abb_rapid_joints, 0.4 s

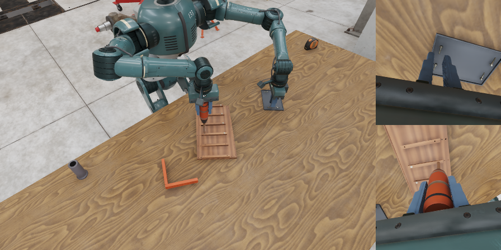R joints 115 35 -115 108 -74 74 -79, 430 -135 175, 0 0 -100, -57 -82 -1, 36. L joints 80 42 -94 85 -97 78 -88, 515 233 41, 0 0 -100, -75 67 0, 17. Torso joints 342. Base. Camera 920 -545 851, -54 36 -76, 62 78 -7
T_ROB_R: MoveAbsJ [114.5,35.5,-115.3,108.1,-73.9,74.2,-78.9], vmax, fine, tool0;
T_ROB_R: g_MoveTo 36.4;
T_ROB_L: MoveAbsJ [79.7,42.1,-94.2,85.0,-96.9,78.1,-87.8], vmax, fine, tool0;
T_ROB_L: g_MoveTo 16.9;
Set_torso [342.0];
Set_base [0.0,0.0,0.0];

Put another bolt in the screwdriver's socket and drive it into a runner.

T_ROB_R: MoveAbsJ [114.2,35.4,-115.5,108.1,-74.2,74.0,-78.8], vmax, fine, tool0;
T_ROB_R: g_MoveTo 0.0;
Set_base [0.1,0.1,0.0];
